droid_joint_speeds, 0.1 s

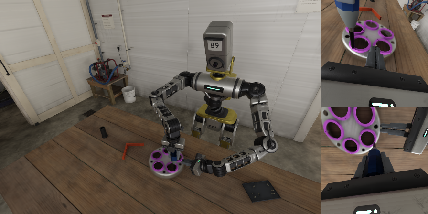R joints 85 14 -85 68 84 -92 40, 526 -52 171, 0 0 -100, -25 97 0, 33. L joints 42 26 -58 75 115 -54 100, 466 -21 78, -4 -92 -38, -100 4 1, 2. Torso joints 403. Base. Camera 1021 246 854, -68 -50 -54, -55 83 -7

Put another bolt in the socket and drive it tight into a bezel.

[0.00, 0.00, 0.00, 0.00, 0.00, 0.00, 0.00, 0.79, -0.08, -0.21, -0.02, -0.25, -0.04, 0.05, -0.18, 1.00, 0.000, 0.000, 0.000, 0.00]
